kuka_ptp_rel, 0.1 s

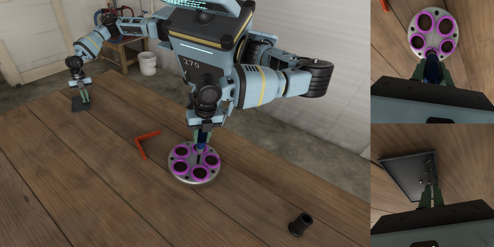R joints 109 79 -105 83 -69 56 115, 472 -518 21, 17 30 -94, -86 51 0, 8. L joints 136 47 -106 104 -79 84 -80, 505 245 196, 0 0 -100, -71 71 0, 33. Torso joints 392. Base. Camera 962 460 713, -63 -39 -67, -56 83 4

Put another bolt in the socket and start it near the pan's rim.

R: PTP_REL {A1 -0.03, A2 0.08, A3 -0.03, A4 0.18, A5 -0.09, A6 -0.12, A7 0.09}
R: GRIP(7.2)
L: PTP_REL {A1 -0.09, A2 0.11, A3 -0.03, A4 0.12, A5 -0.12, A6 -0.11, A7 0.02}
L: GRIP(0.0)
